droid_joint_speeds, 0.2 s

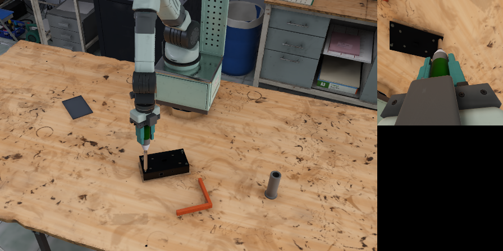R joints 12 33 18 114 -20 30 -41, 463 -10 203, 11 1 -99, 87 -49 9, 34. Camera 1398 423 1161, -72 -21 -66, -30 95 3

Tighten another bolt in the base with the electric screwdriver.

[-0.02, 0.03, -0.01, -0.01, -0.01, -0.02, 0.02, 0.75]
